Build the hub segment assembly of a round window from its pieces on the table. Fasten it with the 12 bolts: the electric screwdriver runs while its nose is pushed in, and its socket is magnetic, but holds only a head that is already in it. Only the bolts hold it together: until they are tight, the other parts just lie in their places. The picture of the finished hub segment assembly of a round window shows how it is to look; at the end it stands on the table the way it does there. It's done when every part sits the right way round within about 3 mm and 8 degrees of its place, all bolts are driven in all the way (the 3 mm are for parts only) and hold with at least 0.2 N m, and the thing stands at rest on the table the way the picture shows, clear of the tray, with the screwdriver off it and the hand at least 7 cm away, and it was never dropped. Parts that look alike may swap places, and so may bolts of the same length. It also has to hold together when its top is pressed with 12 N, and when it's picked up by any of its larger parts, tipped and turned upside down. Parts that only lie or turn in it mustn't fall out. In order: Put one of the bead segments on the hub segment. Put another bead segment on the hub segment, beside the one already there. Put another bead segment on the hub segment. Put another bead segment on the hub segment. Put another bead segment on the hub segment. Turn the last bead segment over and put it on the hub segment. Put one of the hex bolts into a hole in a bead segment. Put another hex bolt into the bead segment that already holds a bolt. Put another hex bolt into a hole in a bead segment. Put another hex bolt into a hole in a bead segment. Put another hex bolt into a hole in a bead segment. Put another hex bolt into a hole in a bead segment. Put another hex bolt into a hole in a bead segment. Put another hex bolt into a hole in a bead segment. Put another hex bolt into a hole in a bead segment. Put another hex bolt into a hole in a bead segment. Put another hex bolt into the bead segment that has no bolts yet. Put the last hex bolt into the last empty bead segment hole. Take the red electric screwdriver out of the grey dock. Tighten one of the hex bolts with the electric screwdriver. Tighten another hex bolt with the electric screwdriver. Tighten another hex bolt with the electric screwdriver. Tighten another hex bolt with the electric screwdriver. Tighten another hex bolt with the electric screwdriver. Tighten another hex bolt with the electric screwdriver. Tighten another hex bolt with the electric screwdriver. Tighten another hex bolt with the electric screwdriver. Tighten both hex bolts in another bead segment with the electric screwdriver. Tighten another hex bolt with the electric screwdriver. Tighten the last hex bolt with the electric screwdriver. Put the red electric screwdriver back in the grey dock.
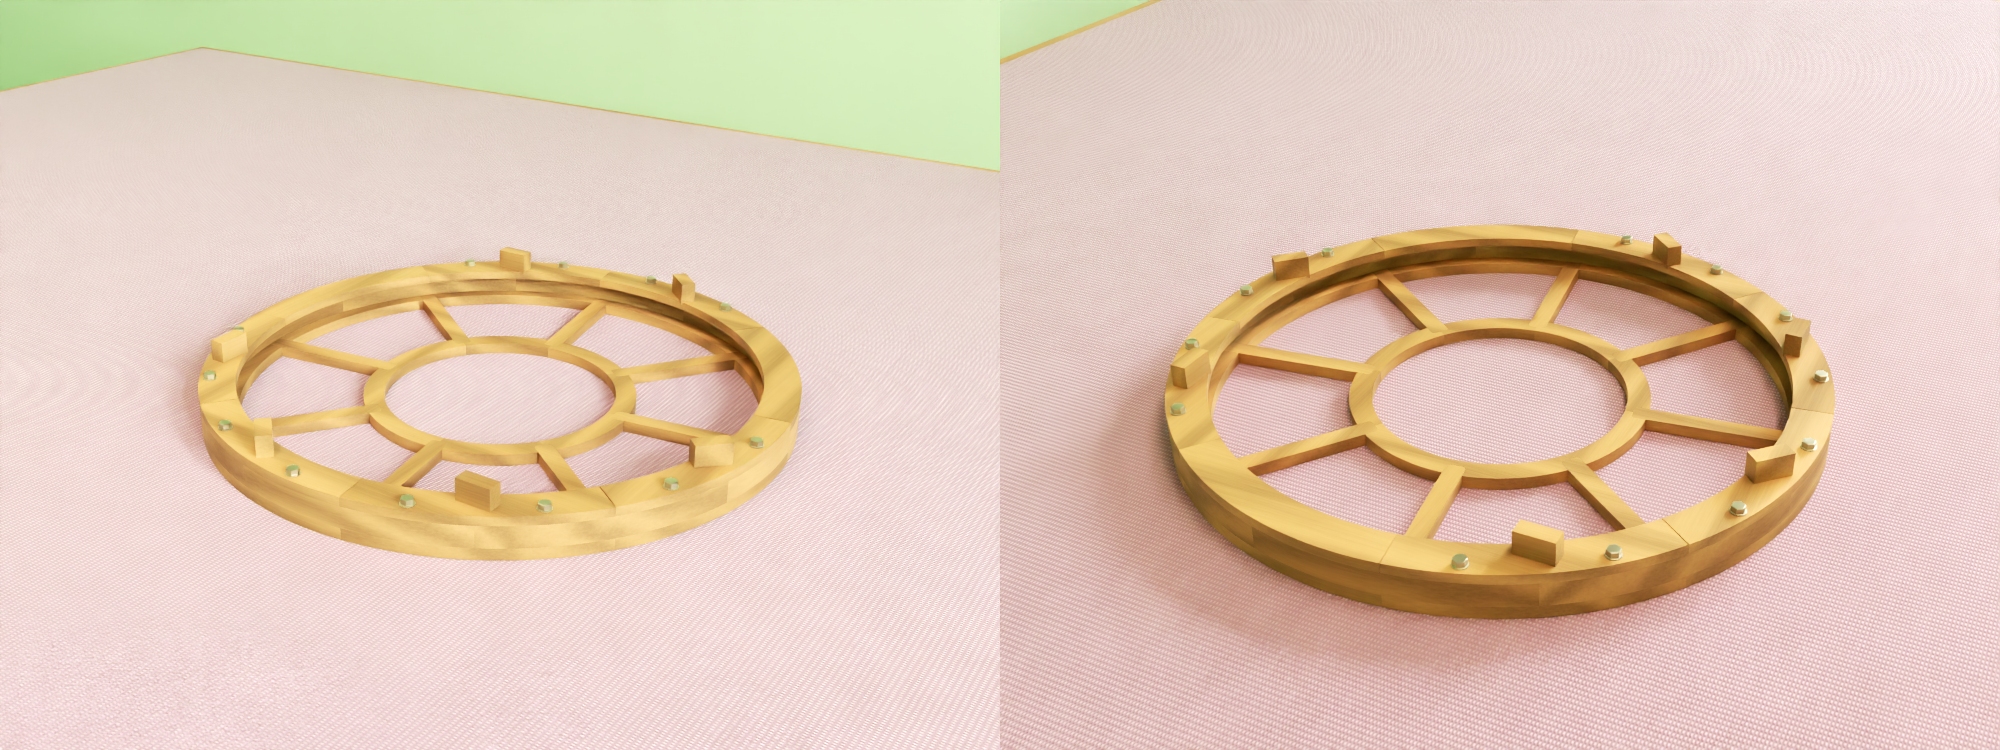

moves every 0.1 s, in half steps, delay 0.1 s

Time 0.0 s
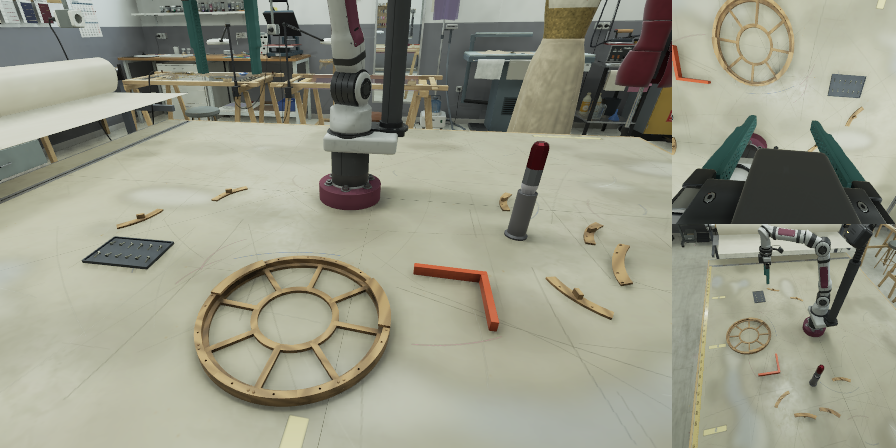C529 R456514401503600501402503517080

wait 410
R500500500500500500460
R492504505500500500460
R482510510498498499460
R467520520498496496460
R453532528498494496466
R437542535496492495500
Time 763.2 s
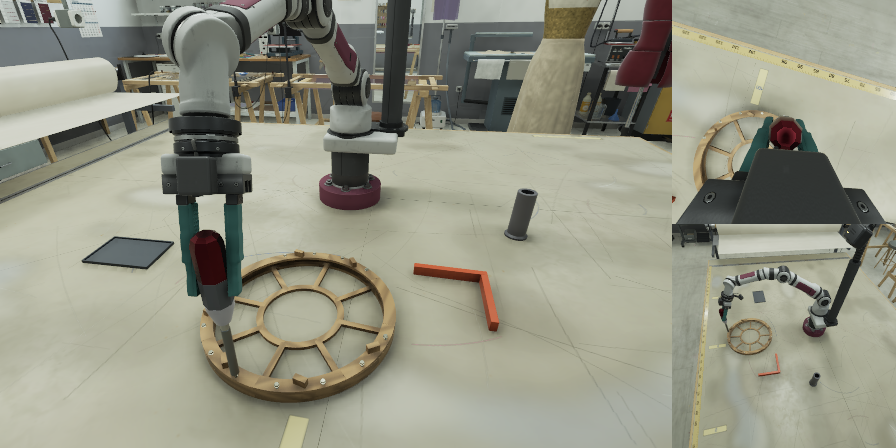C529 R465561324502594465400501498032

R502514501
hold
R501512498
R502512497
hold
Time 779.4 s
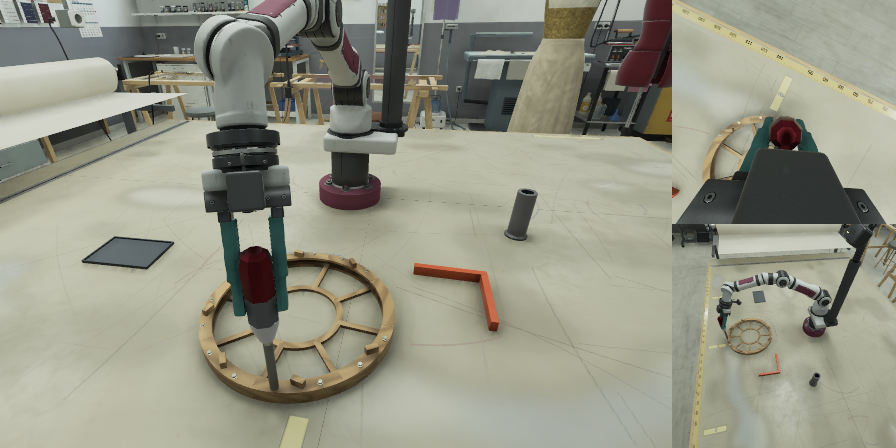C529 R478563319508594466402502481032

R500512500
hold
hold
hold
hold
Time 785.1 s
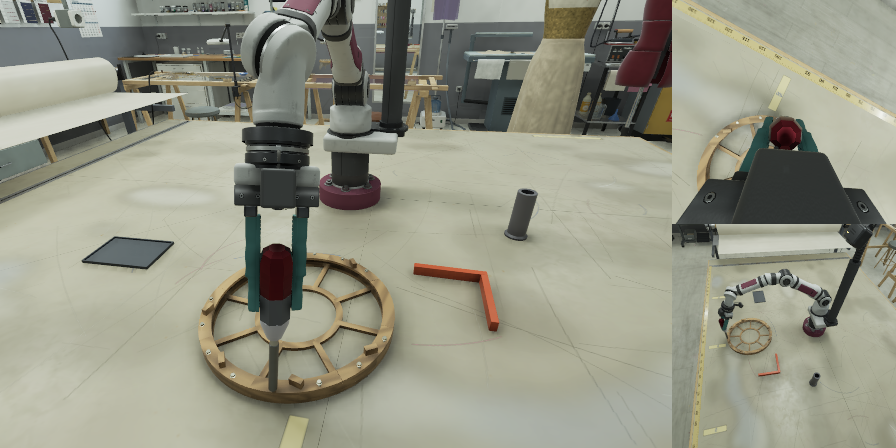C529 R483562320493593464403486482032

R531502507498498522500
R530504509498498522500
R530506509498500522500
R528504507498500522500
R527502505499500521500
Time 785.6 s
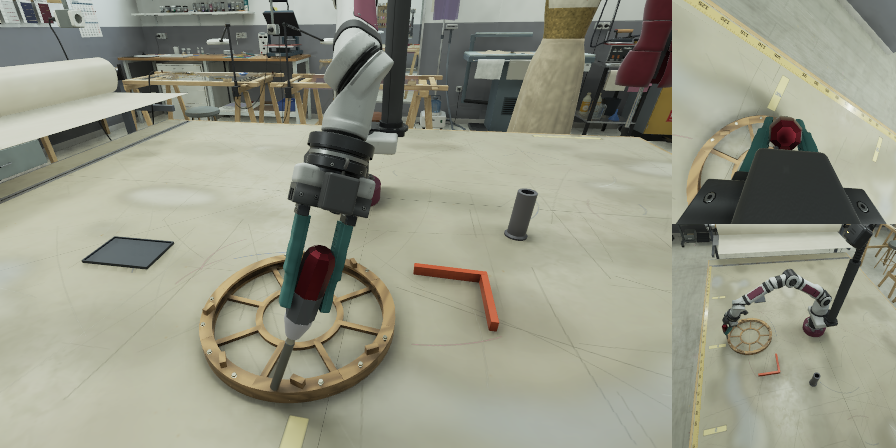C529 R490564321476589461407467482032

R518498501499500513500
R508490498
R504482498499500497500
R501478498501500491500
R500470500503500479500
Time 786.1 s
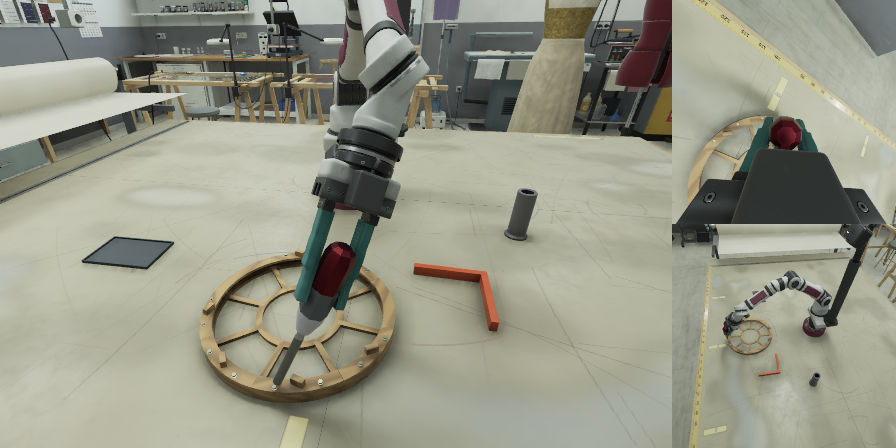C529 R494562322472588461409463482032

R498464499506500466500
R499468497506500455500
R497476493506500450500
R499488495505500461500
R499496495502500478500
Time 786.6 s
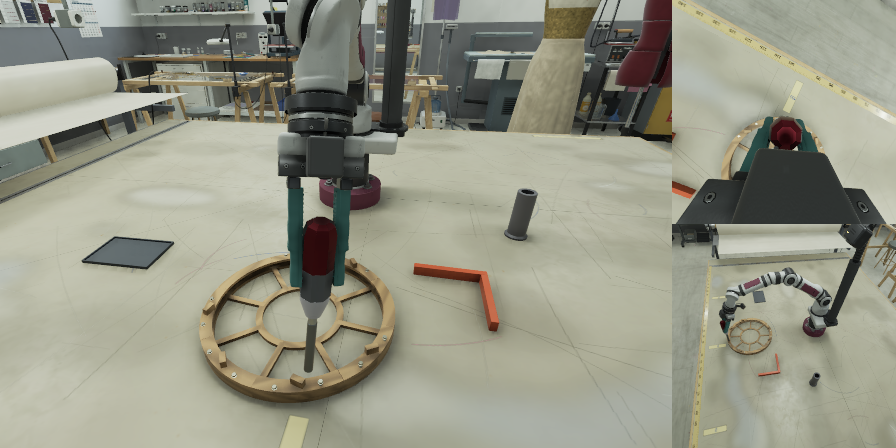C529 R493555321504594466402497481032

R499500497501500491500
R500500500
hold
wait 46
R500500500
R500510500
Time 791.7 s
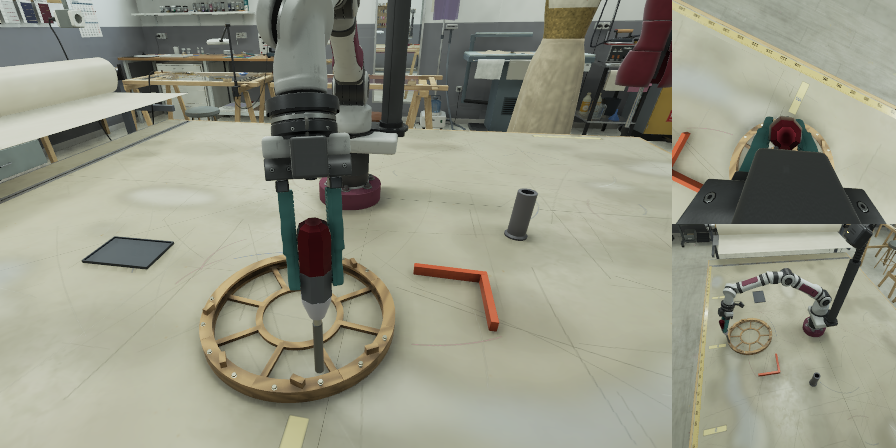C529 R493555320508594466402501481032

R500520500498500499500
R500522500
R500516500
R500512500
R499510502
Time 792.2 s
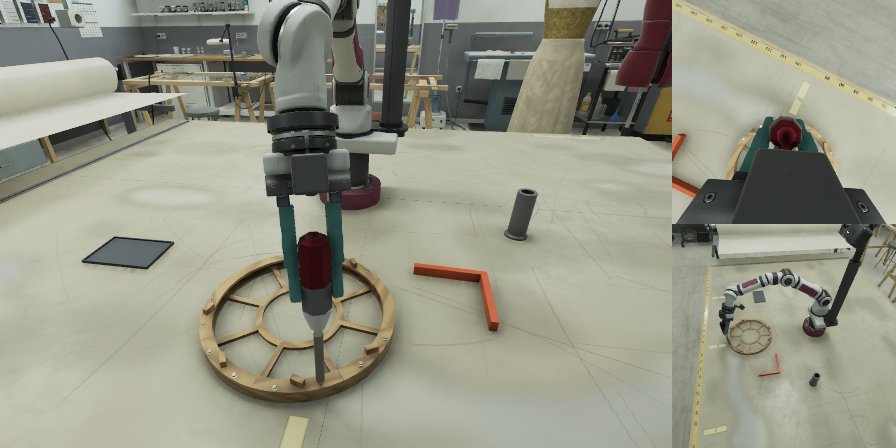C529 R493560320508594466402502481032

R499506502
R499508502
R501514503
R501516503
R501516503
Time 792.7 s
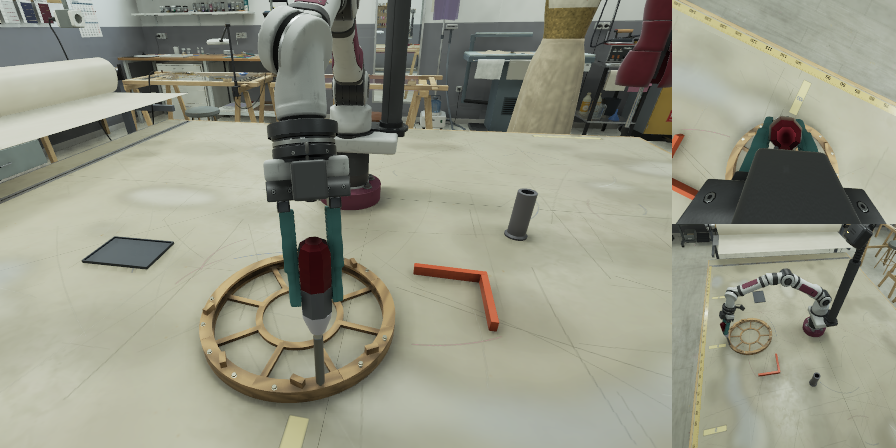C529 R493561321508593465402501481032

hold
hold
R502514497
hold
R501516498
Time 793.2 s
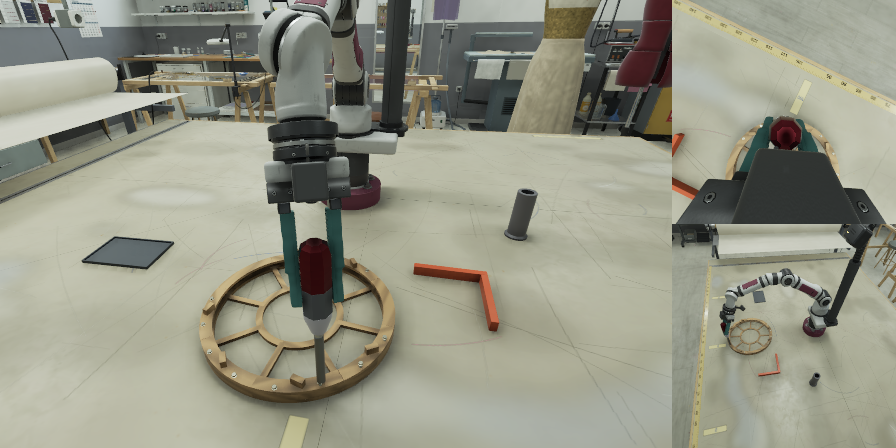C529 R493562321507594466402501481032

R497512501
R498512499
hold
R499512497
R499512497
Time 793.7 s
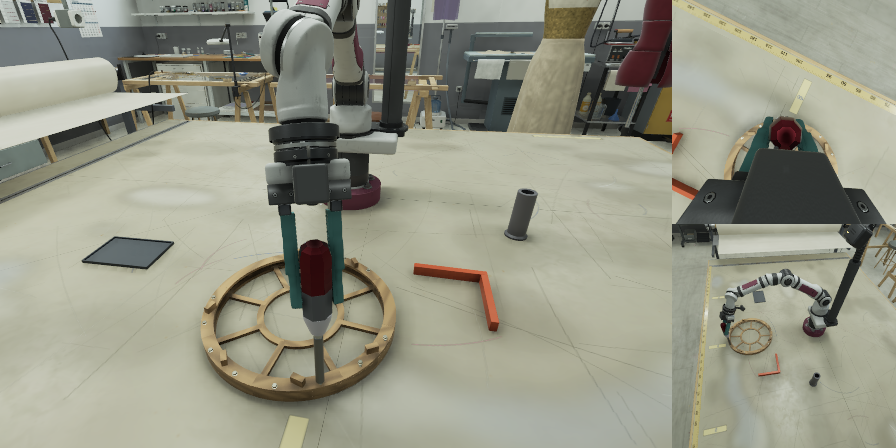C529 R493562321508594467402502480032

hold
R501512498
R498514499
hold
hold
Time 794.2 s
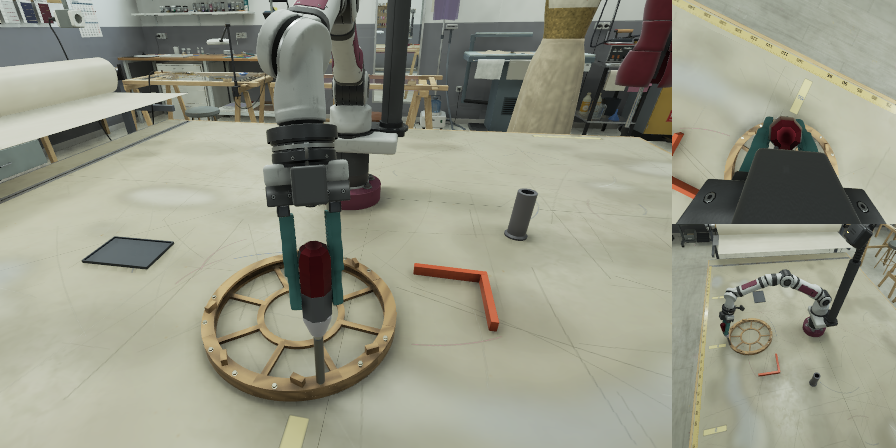C529 R492562321509594467402503480032

hold
hold
R498514499
hold
hold
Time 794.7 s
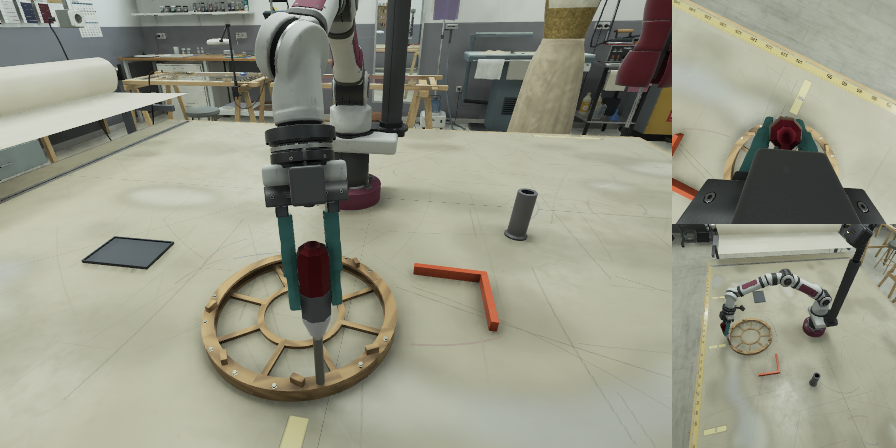C529 R493562321508594466402501481032

hold
R498514499
hold
R500514500
hold
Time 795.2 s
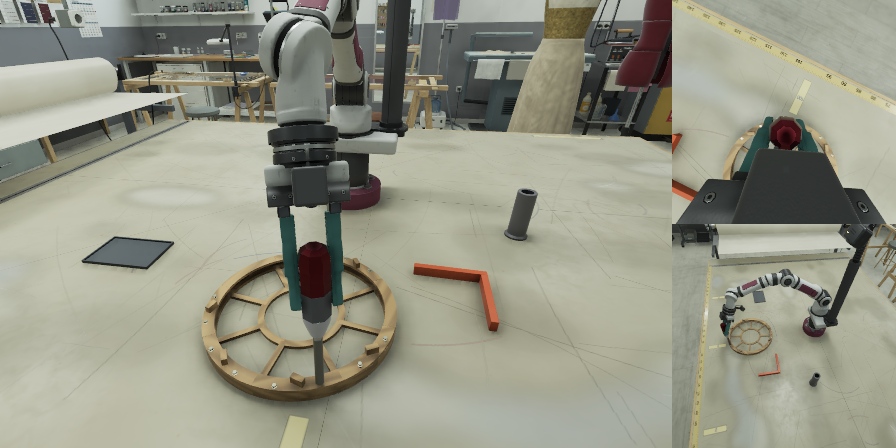C529 R493562321508594466402501481032

R500514500
hold
hold
R498514499
hold
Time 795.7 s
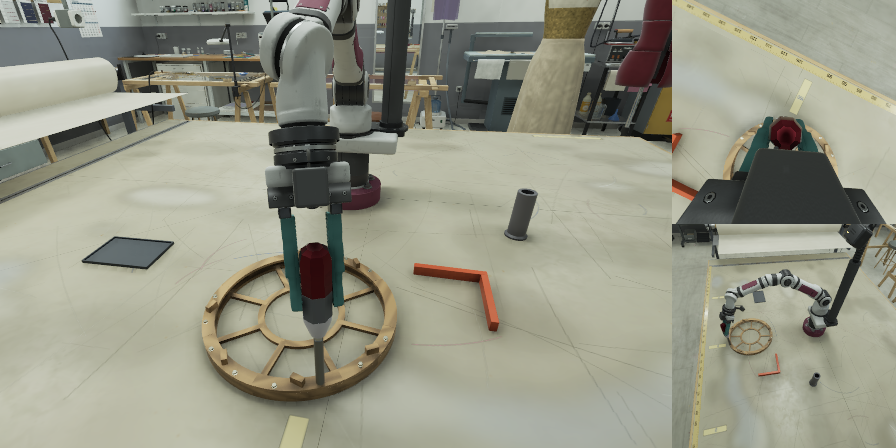C529 R493562320508594467402502481032

hold
hold
hold
hold
hold
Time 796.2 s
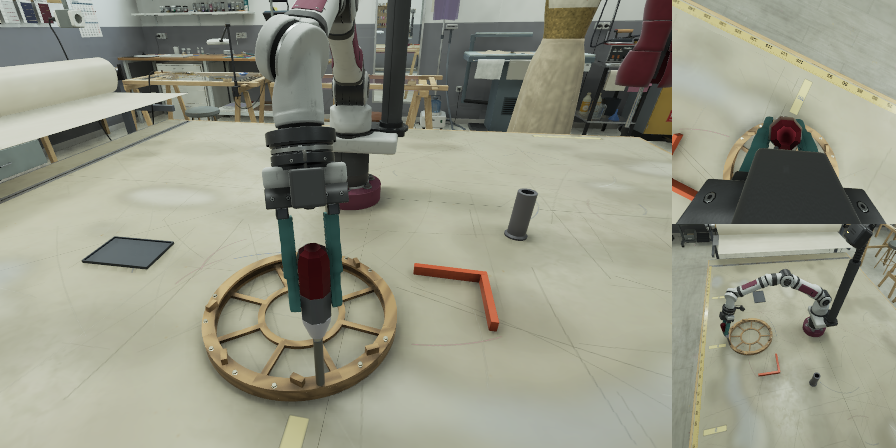C529 R492562321509594466402502481032

hold
hold
hold
hold
hold
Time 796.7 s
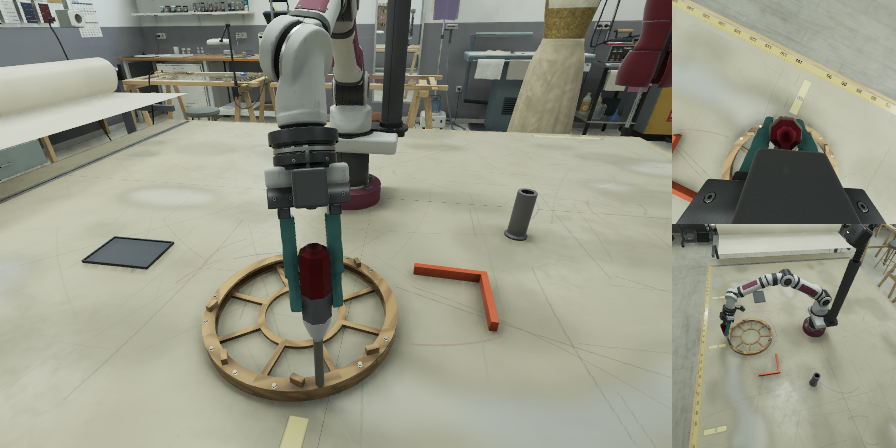C529 R493563320507593465402500480031

hold
R501512503
hold
hold
hold
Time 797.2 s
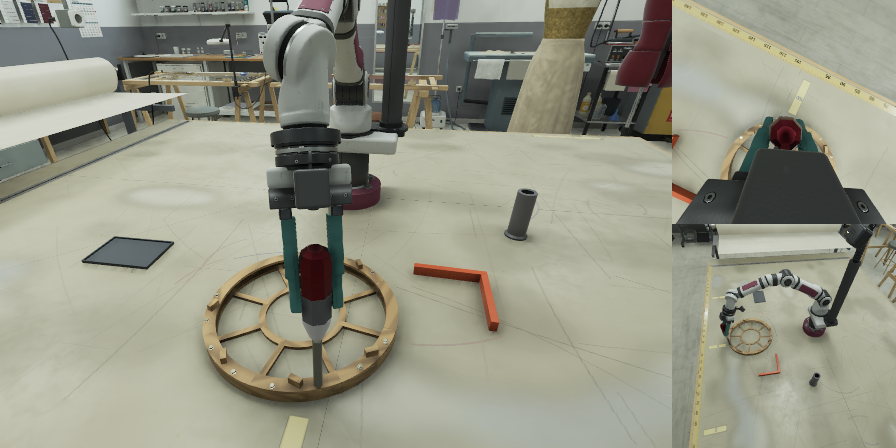C529 R493563320507594465402500481032

hold
hold
hold
hold
hold
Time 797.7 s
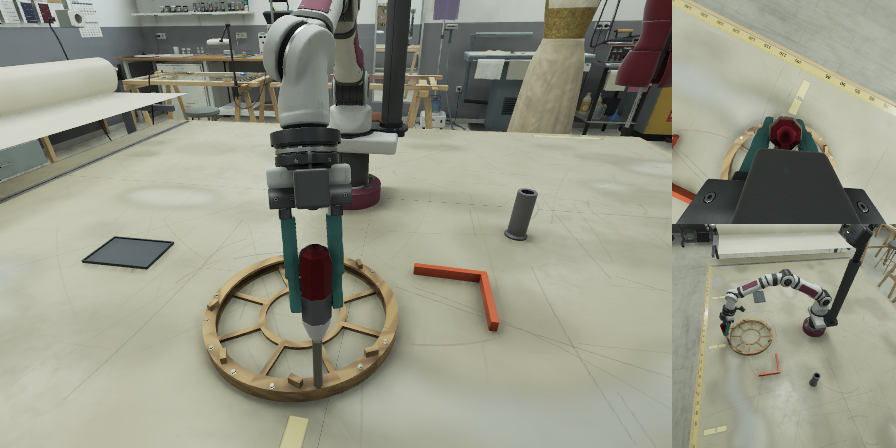C529 R493563320507594465402500481032

hold
hold
hold
hold
hold
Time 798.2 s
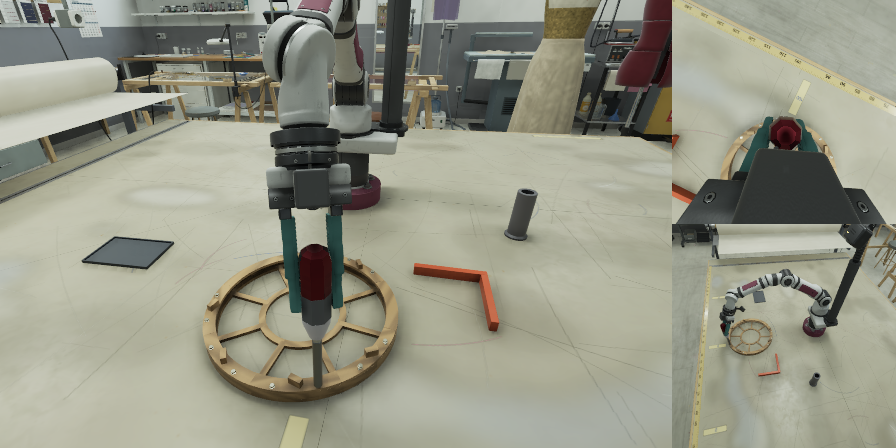C529 R493563320507594465402500481032

R502504501
R503496502501500498500
R512496503500500504500
R521500503499500513500
R529502506498500520500
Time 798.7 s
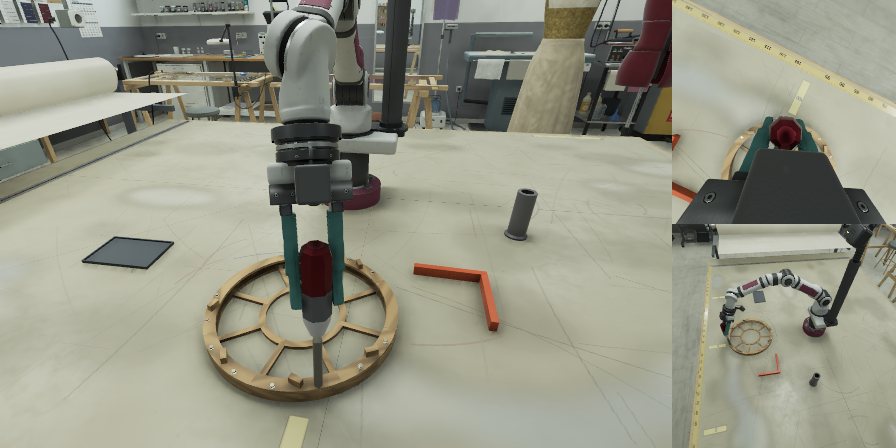C529 R493562320505594465402498481032

R531502507497500521500
R530504509497498521500
R531506507499498521500
R531506507499500521500
R530508504498500520500
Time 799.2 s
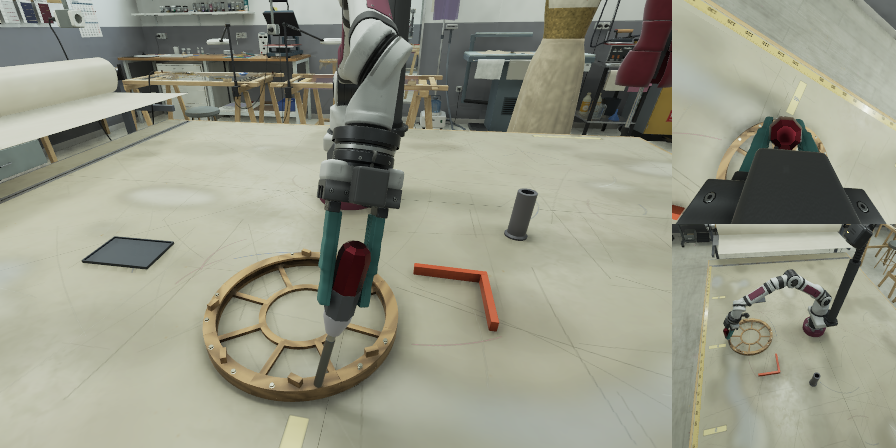C529 R501563322483591462405475481032

R532508505498500520500
R531508502499500518500
R522498502498498511500
R509488501
R502482501
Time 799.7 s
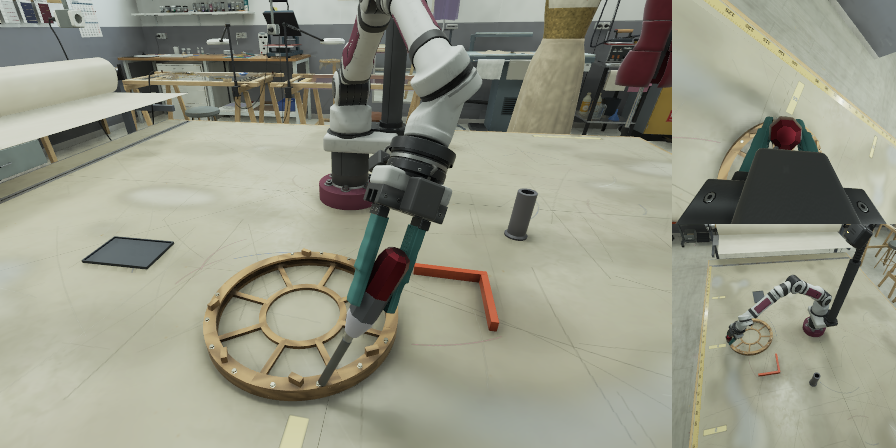C529 R508564323470586460410460482032

R502480501500500496500
R498474503504496489500
R495466509508492479500
R495464513510488468500
R494468515509484461500
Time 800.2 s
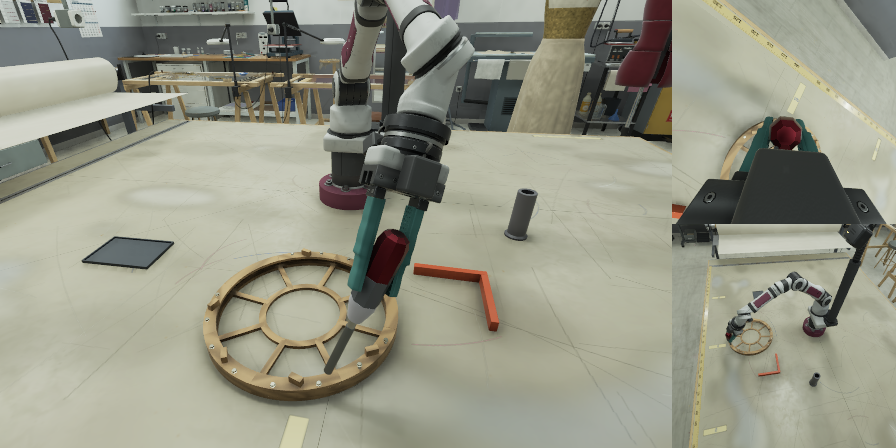C529 R508558324481591462407471477032

R494478515507484460500
R493488512507484465500
R495496509505488475500
R497502505502494485500
R498500503500498493500
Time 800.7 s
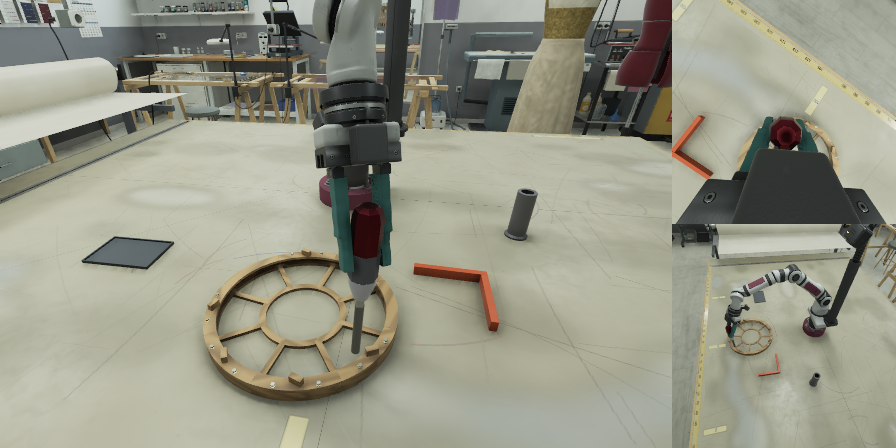C529 R506554327511594467406498465032

R499498502
hold
hold
hold
hold
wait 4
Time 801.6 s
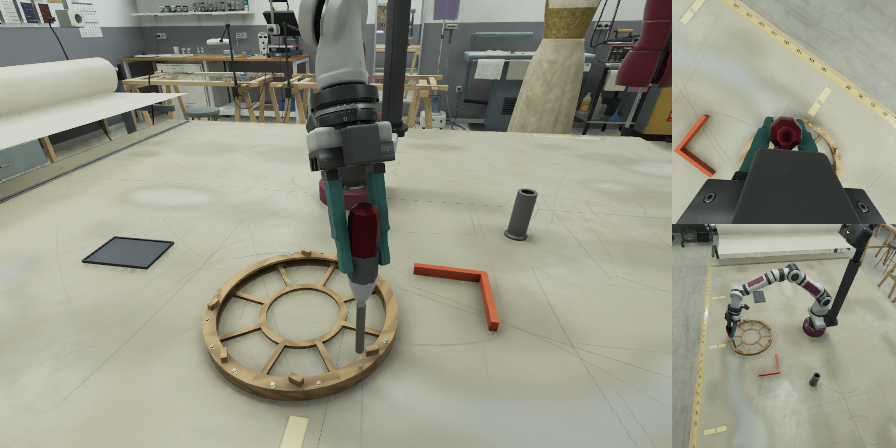C529 R506555327514594467407501464032

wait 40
R500508500
R499520497498500499500
R500524496
R499518497
R500512500
R499510502
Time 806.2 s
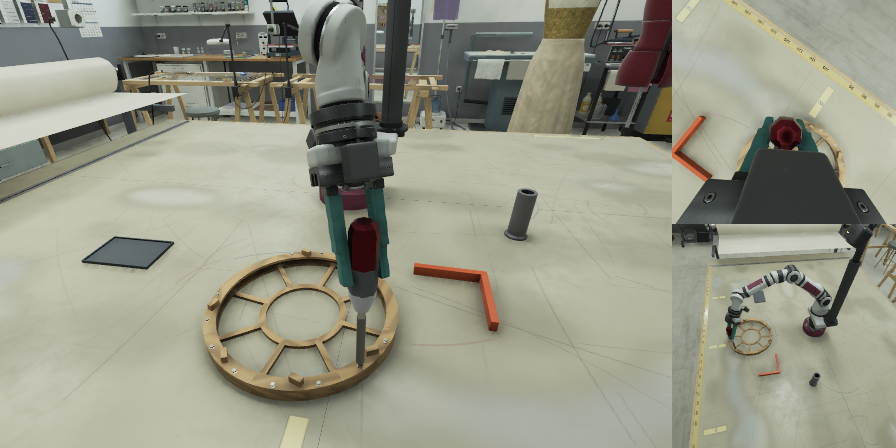C529 R506559326514593467407502464032

R499508502
R499508502
R499512502
R499516502
R497516501
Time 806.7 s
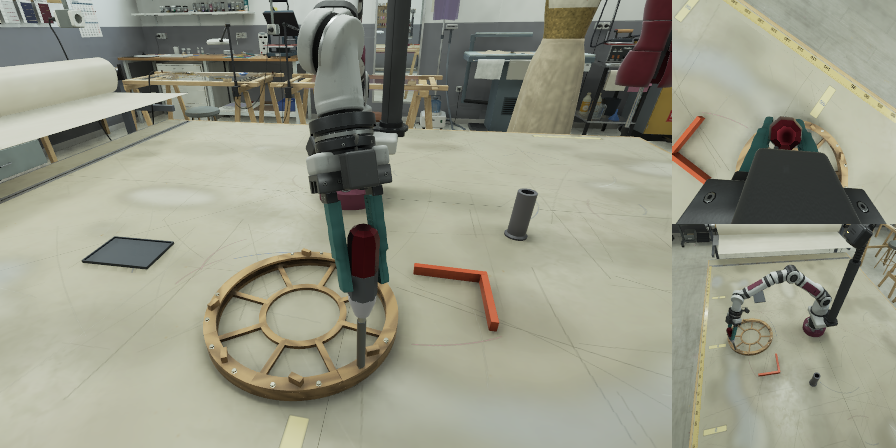C529 R506561327515593466407502464032

R500512500
R500510500
R500510500
hold
hold
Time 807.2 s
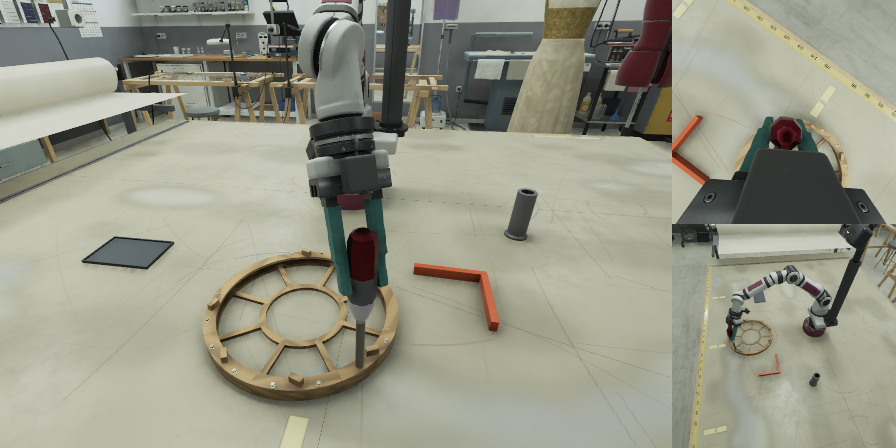C529 R506562327515593467407502464032

hold
hold
hold
R500510500
hold
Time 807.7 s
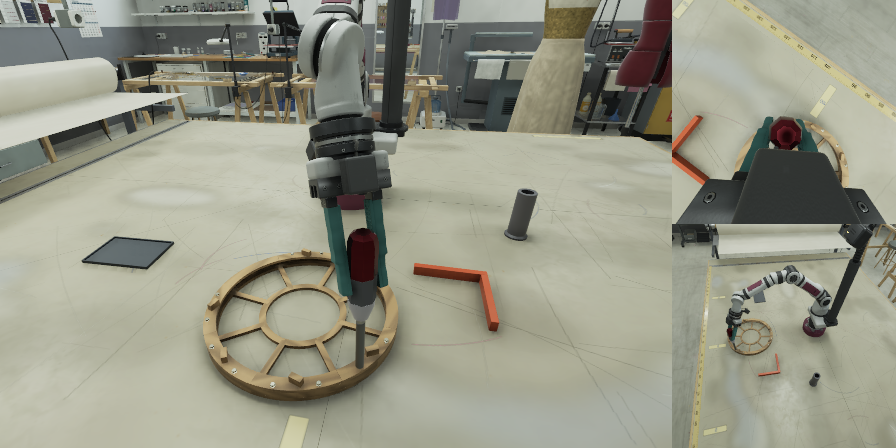C529 R506562327515593467407502464032

R500510500
hold
R500510500
hold
hold
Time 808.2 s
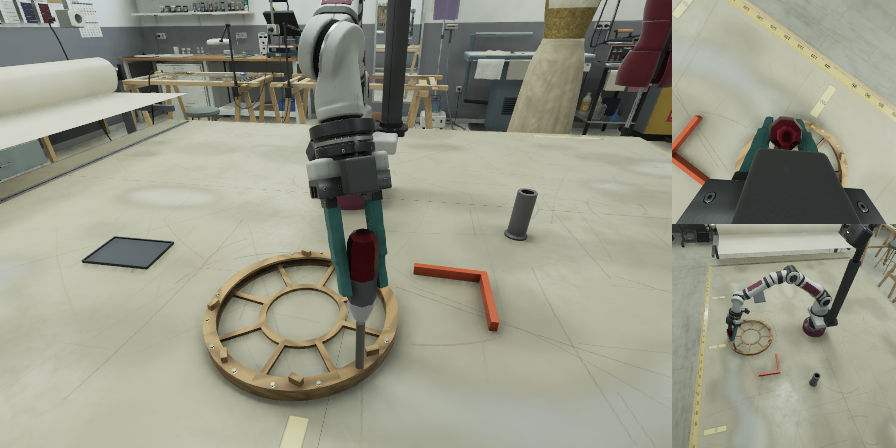C529 R506562327515593467407502464032

R500510500
hold
hold
hold
hold
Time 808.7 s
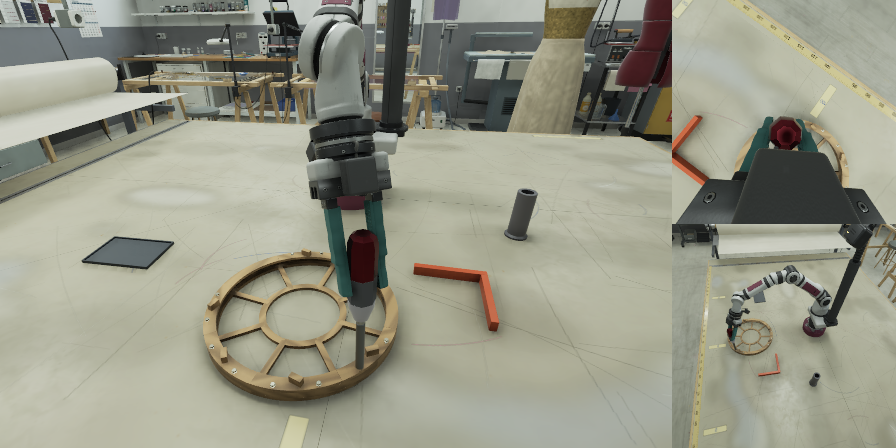C529 R506562327515593467407502464032

R501510498
R500510500
hold
hold
R500510500
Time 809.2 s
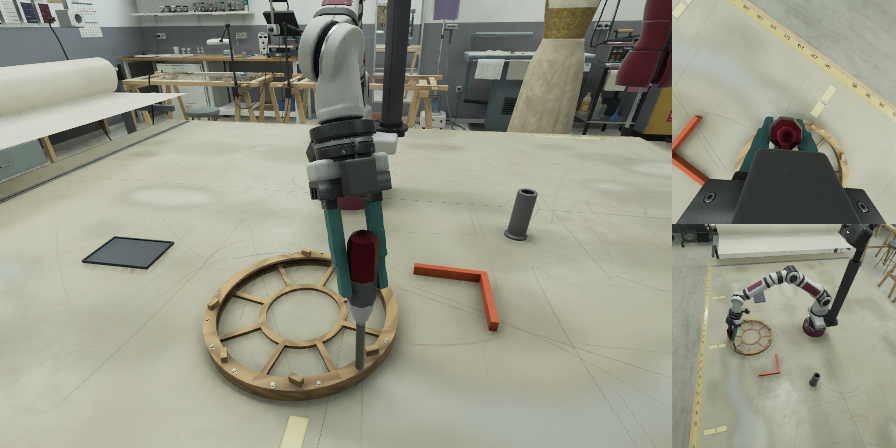C529 R506562327515593467407502464032

hold
R500510500
hold
R500510500
hold
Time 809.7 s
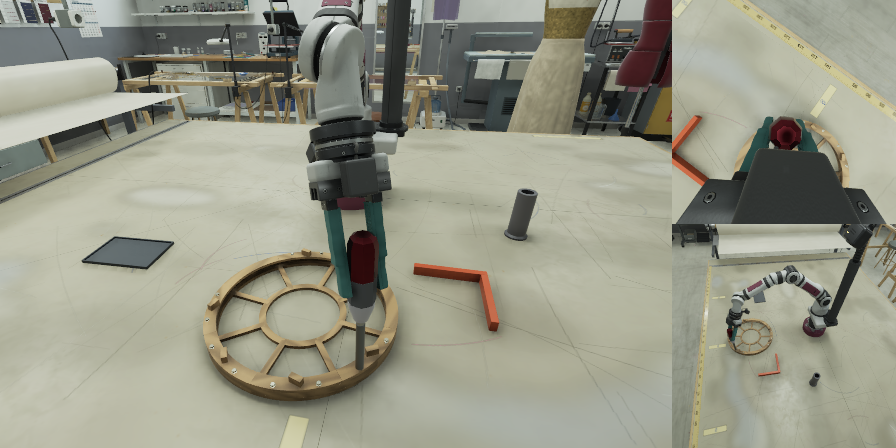C529 R506563327515593467407502464032

hold
R500510500
hold
hold
hold
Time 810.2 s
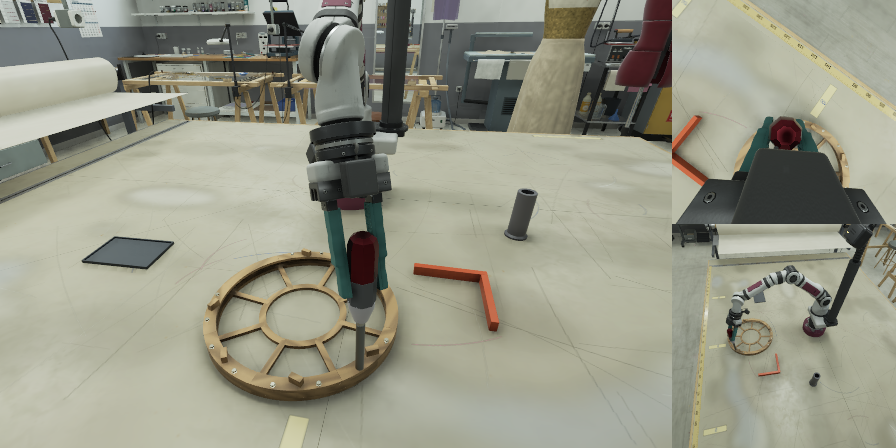C529 R506563327515593467407502464032

hold
hold
hold
hold
hold
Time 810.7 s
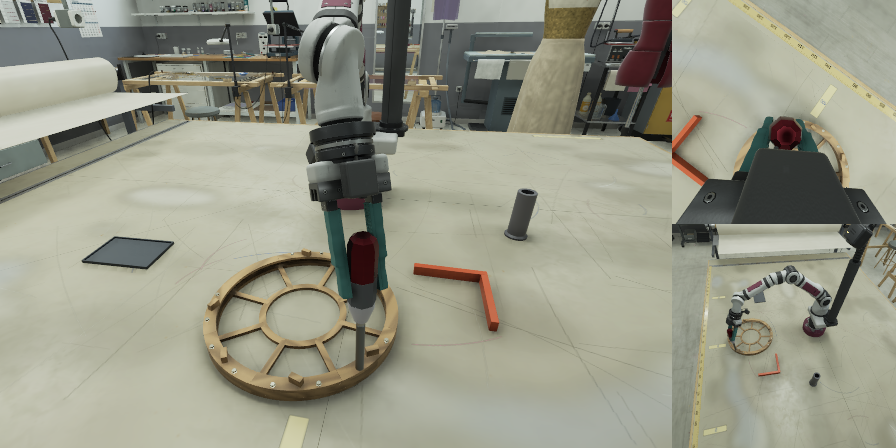C529 R506563327515593467407502464032

hold
hold
hold
hold
hold
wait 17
